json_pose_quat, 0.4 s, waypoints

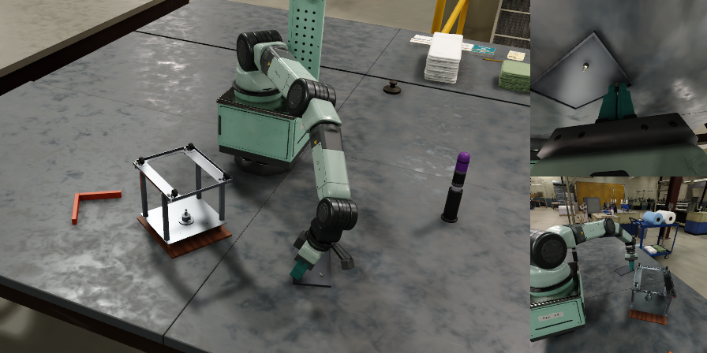R 500 304 21, -3 -37 -93, 100 -6 -1, 6. Camera 1627 648 1026, -79 -31 -53, -39 92 4
{"arm": {"position": [0.500, 0.304, 0.021], "rotation": [0.127, 0.714, 0.675, -0.138], "gripper": 0.006}}

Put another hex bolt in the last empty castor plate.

{"arm": {"position": [0.500, 0.296, 0.031], "rotation": [0.053, 0.684, 0.723, -0.079], "gripper": 0.007}}
